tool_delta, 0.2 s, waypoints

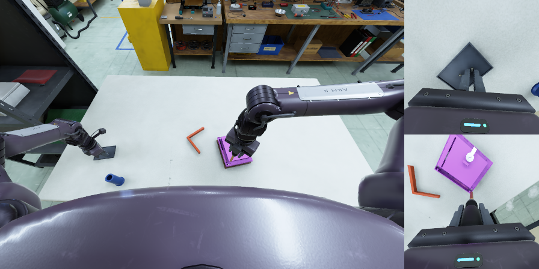R 143 536 220, -1 100 -1, 80 0 -60, 34. L -564 739 291, 0 100 0, 76 0 -65, 9. Base. Head 0 60. Camera 755, 0 87 50, 100 0 0

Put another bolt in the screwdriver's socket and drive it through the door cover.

R500500499500501500466 L500500502500500500491 B500499500 E500500
